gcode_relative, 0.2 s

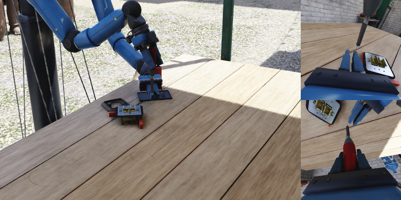R 697 -169 233, 49 -5 -87, 10 100 0, 38. L 673 -139 85, 67 -70 -23, -72 -69 1, 12. Base. Camera 1512 -1474 740, -50 77 -39, 84 53 -2

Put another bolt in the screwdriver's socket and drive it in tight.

T1 G91 G1 X-33.1 Y-14.1 Z-1.4 A0.0 B0.0 C6.0 S28.0
T2 G91 G1 X-1.9 Y-1.9 Z0.4 A0.2 B-0.1 C-0.6 S11.8
